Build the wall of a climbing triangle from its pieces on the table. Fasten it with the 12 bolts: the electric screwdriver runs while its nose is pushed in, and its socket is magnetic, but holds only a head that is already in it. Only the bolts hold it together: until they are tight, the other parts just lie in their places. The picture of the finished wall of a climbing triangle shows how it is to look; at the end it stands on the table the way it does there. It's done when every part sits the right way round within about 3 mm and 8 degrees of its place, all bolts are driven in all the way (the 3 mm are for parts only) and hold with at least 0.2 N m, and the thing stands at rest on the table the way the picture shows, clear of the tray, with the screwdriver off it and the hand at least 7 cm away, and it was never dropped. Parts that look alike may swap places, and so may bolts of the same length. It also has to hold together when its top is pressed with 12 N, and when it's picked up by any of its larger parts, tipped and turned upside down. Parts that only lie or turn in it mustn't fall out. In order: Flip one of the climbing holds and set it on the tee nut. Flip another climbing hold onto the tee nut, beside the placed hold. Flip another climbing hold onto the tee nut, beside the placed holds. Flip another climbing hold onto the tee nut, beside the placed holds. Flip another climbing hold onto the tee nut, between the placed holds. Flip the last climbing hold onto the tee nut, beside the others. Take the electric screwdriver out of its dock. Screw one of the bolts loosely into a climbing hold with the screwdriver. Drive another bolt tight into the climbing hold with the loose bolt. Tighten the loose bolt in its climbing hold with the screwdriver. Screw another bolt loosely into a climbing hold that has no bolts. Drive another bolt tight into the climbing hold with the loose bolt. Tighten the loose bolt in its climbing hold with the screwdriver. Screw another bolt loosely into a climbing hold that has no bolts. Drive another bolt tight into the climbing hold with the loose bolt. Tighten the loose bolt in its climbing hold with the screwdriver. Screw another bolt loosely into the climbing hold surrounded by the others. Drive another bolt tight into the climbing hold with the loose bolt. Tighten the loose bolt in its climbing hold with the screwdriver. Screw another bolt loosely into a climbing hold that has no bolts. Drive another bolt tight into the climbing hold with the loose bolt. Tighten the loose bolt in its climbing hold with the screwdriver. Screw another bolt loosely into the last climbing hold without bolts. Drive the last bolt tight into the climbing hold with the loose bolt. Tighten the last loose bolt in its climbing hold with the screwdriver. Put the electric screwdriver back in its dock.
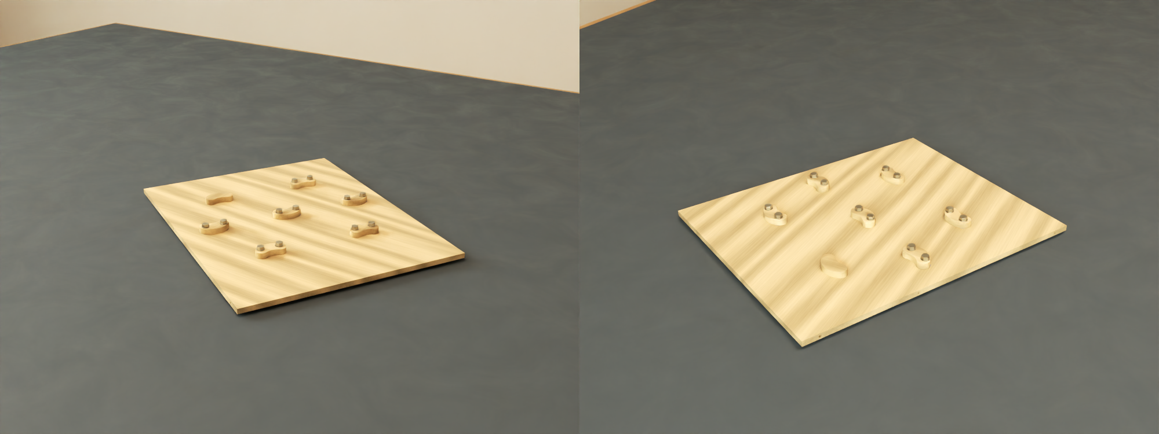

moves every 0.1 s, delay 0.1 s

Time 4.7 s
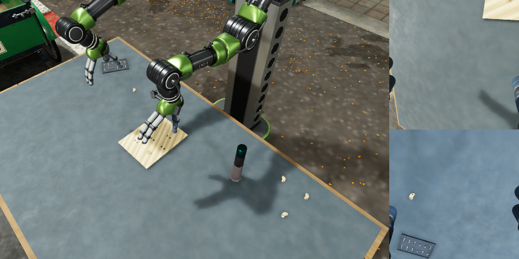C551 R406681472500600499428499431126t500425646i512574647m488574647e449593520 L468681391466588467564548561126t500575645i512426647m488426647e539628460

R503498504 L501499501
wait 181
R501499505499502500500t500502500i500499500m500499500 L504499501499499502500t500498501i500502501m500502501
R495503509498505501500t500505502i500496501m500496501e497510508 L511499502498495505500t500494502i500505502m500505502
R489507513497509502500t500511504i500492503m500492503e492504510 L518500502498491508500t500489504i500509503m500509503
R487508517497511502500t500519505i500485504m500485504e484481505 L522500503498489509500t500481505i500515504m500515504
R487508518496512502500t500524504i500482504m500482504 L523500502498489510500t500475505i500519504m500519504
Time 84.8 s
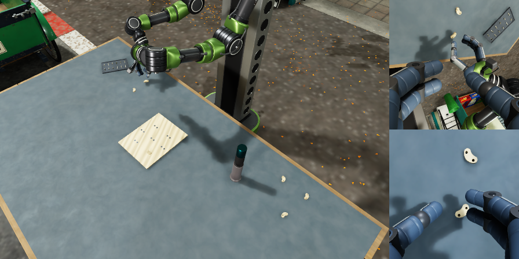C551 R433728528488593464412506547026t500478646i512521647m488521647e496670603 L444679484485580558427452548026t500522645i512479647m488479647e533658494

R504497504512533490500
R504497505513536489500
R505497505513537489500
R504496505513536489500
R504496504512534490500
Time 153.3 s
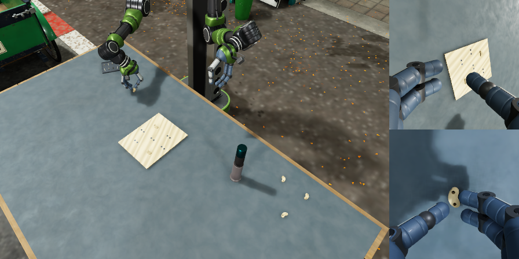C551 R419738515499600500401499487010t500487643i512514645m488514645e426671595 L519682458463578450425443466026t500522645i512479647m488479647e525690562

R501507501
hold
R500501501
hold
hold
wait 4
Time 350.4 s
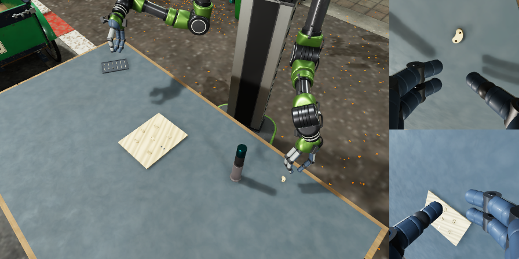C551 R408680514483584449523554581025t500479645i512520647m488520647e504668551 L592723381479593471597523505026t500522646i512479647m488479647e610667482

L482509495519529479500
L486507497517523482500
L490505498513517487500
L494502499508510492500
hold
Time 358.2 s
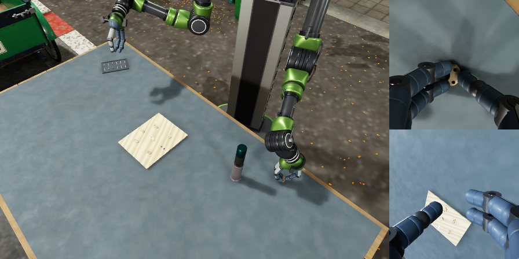C551 R408680514483584448523554581025t500479645i512520647m488520647e504668551 L588742383501600499598499478006t500512646i512489647m488489647e600660463

L501499501t500493497
Lm500503499
Lt500496499
Lt500496499i500503499m500502500
Lt500496498i500504498m500503499
Lt500495498
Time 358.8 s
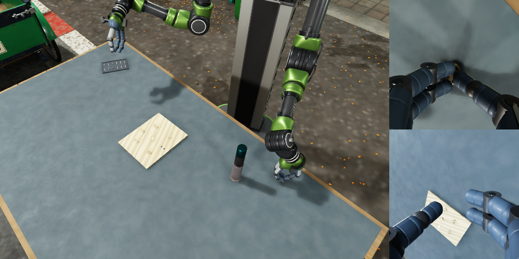C551 R408680514483584448523554581025t500479645i512520647m488520647e504668551 L588741383501600500598499478000t500507644i512492646m488492646e600660463

Li500505498m500504498
hold
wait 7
L501496501
L501491501500499501500
L500484501499499501500t500494497
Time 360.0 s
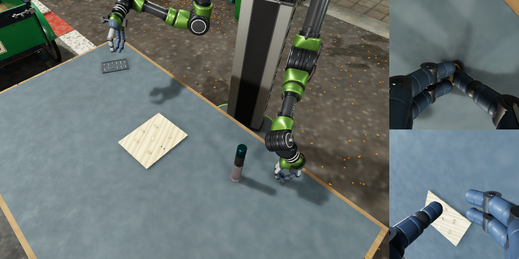C551 R408681514483584448523554581025t500479645i512520647m488520647e504668551 L588741383501600500598499478000t500508644i512493646m488492645e600660464

L500479502498498502500
L498479503496496504500
L497482503494495506500
L497487504493493507500m500504499
L496489504492492508500
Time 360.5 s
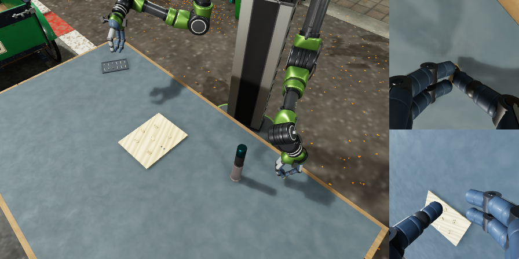C551 R408680514483584448523554581025t500479645i512520647m488520647e504668551 L587734383496600495598503482000t500507644i512492646m488491645e602662468

L495491505492491509500
L495491505491491509500
L494492505491490510500
L494491505491490510500
L493491505492489511500
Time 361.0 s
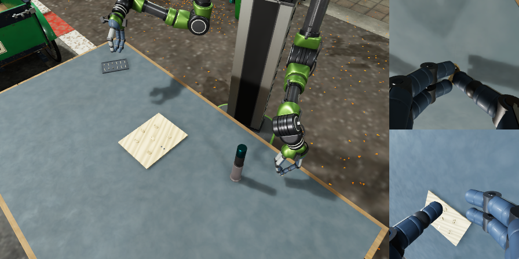C551 R408680514483584448523554581025t500479645i512520647m488520647e504668551 L584731385486598483599513493000t500507644i512492646m488491646e605665475

L493491505492488511500
L492490505493488512500
L492490506493487513500
L491489506493487513500
L491490507494486514500
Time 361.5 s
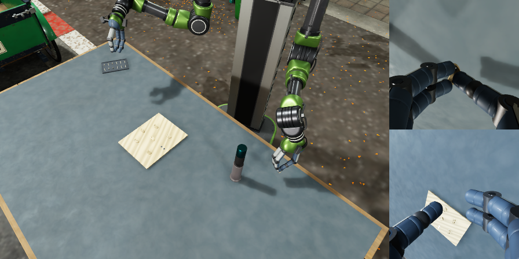C551 R408680514483584448523554581025t500479645i512520647m488520647e504668551 L581727386475592470596528507000t500507644i512492646m488491646e608667482

L490489507494486514500
L489489508495485514500
L488487508495484515500
L488486509496484515500
L488485509496483516500
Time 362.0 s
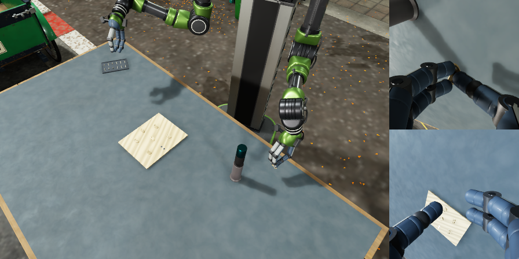C551 R408680514483584448523554581025t500479645i512520647m488520647e504668551 L576723388466584457586546523000t500507644i512492646m488491646e610668488

L487485509497483517500
L486485508498482517500
L485485508499481518500
L485484508500481518500
L485484509501480519500
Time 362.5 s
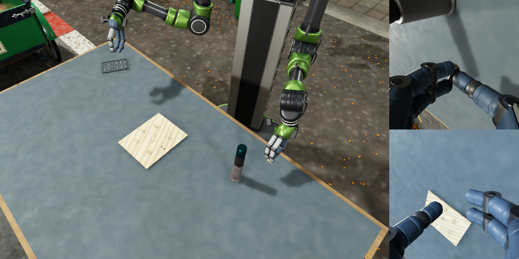C551 R408680514483584448523554581025t500479645i512520647m488520647e504668551 L570717391460574446566564539000t500507644i512492646m488491646e612669494

L484483510502480519500
L484482510503480520500
L483481510504479520500
L483481511506479520500
L482481511507479520500
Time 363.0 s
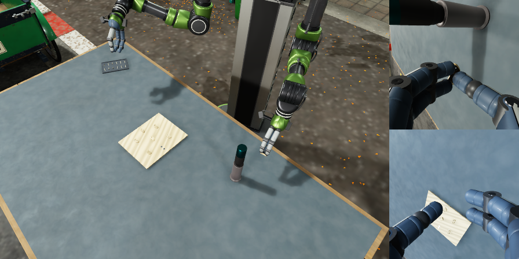C551 R408680514483584448523554581025t500479645i512520647m488520647e504668551 L564710394459565437534576556000t500507644i512492646m488491646e614669499

L481481510509480520500
L481480510510480520500
L481480510511480520500
L481479510512481520500t500495498
L481480510513481519500
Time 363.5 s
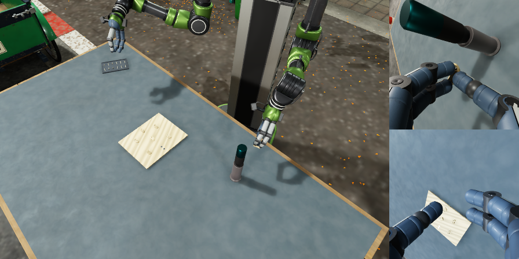C551 R408681514483584448523554581025t500479645i512520647m488520647e504668551 L556702398460563433497572569000t500507644i512492646m488491646e615669501

L481479510514482519500
L482480509516483518500
L482479509516484517500
L483479508517485516500
L483480508517486515500
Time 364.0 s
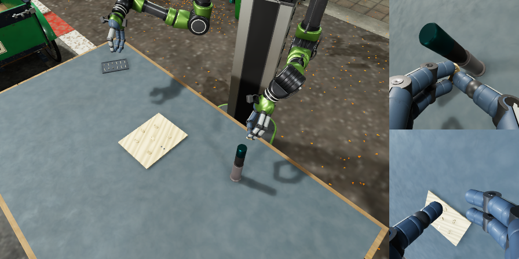C551 R408681514483584448523554581025t500479645i512520647m488520647e504668551 L549694401461567436464552577000t500507644i512492646m488491646e614669499

L483480508518487514500
L483481508518488514500
L484481508518489513500
L485482507518490512500
L485483508519491511500
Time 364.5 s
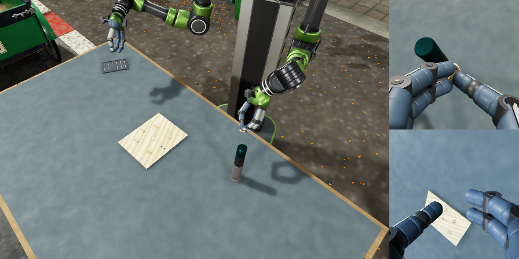C551 R408681514483584448523554581025t500479645i512520647m488520647e504668551 L542687404459573446443525578000t500507644i512492646m488491646e612669495

R501500495500497503500 L486483507519492510500
R500502488501494507500 L487483507519492509500
R500505475502488515500 L487484507519493508500
R500506463502482522500 L488484506518494508500
R503507450501477528500 L488485506518495507500
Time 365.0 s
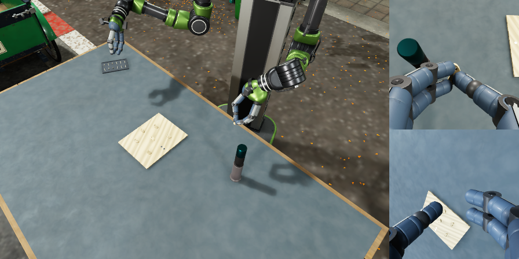C551 R408681510479583448512555583025t500479645i512520647m488520647e504668551 L536681408454580461433498574000t500507644i512492646m488491646e609668490

R505505441500474532500 L489485505518495507500
R509504436499473535500 L489486505518496506500
R513502434497472536500 L489486505518496505500
R518500434495473536500 L489487505518497504500
R523497434493473535500 L490487505518498504500
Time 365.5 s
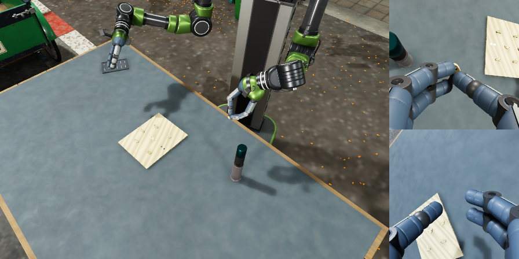C551 R409683486465571439461548579025t500479645i512520647m488521647e505669549 L531676410450584478429475566000t500507644i512492646m488491646e606667483

R528495435492475535500 L490487504518498504500
R531493437490475534500 L491487504518498503500
R536491440489476533500 L491488504517499503500
R539490444487477531500 L491488504517499502500
R544489447486478530500 L491489504517500502500
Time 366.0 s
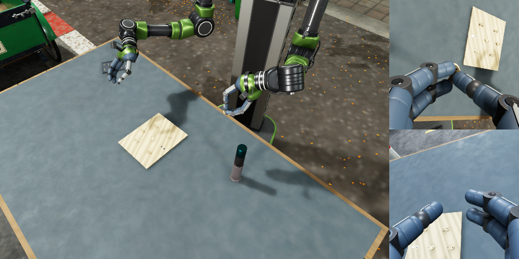C551 R420681461461546420420526554025t500479645i512520647m488521647e507669547 L527672412447585497429458556000t500507644i512492646m488491646e603665477

R547489450485479529500 L491489503517500501500
R550489454484480529500 L491489503517500501500
R552489458483480528500 L491489503517500500500
R555489462482481527500 L491490504518501500500
R557489465481481526500 L491490504517501499500
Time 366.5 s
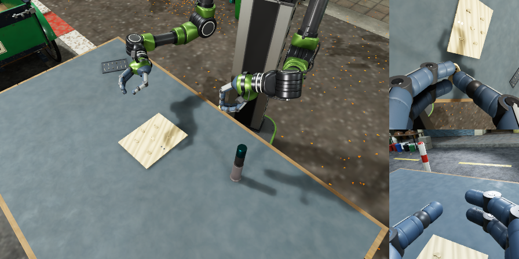C551 R438676441473515405404499528025t500479645i512520647m488521647e508669546 L523668414447583516429446545000t500507644i512492646m488491646e600663470

R560488469480482525500 L492490504518501499500
R562488473479482524500 L492490504517501499500
R564488477478483523500 L492491504518502499500
R566488481478483523500 L492491504518502499500
R568489485477484522500 L493491503518502498500
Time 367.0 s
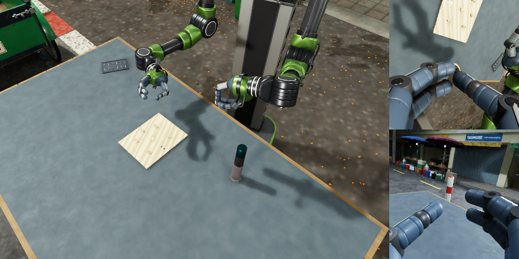C551 R462672429496484401405471509025t500479645i512520647m488521647e509669545 L519664415448577537429437532000t500507644i512492646m488491646e597659464

R570489490476484521500 L493491503518502497500
R571491494475485520500 L493492503518502497500
R570491498475485519500 L492492503519503497500
R567493502475486518500 L492492503519503497500
R564496506476487517500 L492492503518503497500
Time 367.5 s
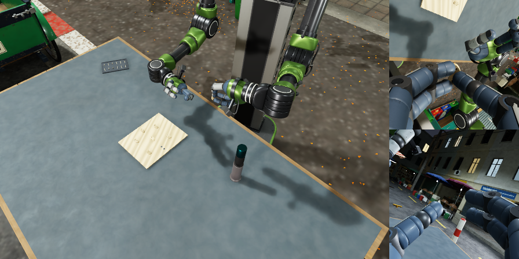C551 R489667425523457413415447504025t500479645i512520647m488521647e511669544 L516661417453568556427434518000t500507644i512492646m488491646e594656458

R555498509479489514500 L494493502516502497500
R544498510483492511500 L495495502512502497500
R529498508488494507500 L497496502508501498500
R517498505 L499497502
L500499502502500500500
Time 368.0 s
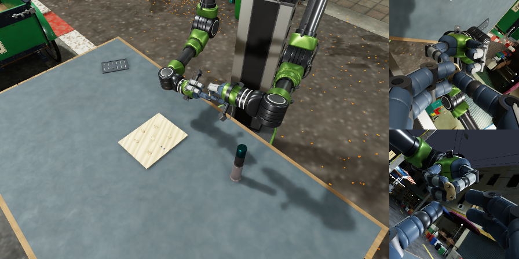C551 R508666428541443429424436508025t500479645i512520647m488521647e512669543 L514659418457558569425434509000t500507644i512492646m488491646e591652454

hold
hold
L501499501
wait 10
R501499500t500501500i500499500m500499500
R502496498499501501500t500504499i500497499m500497499
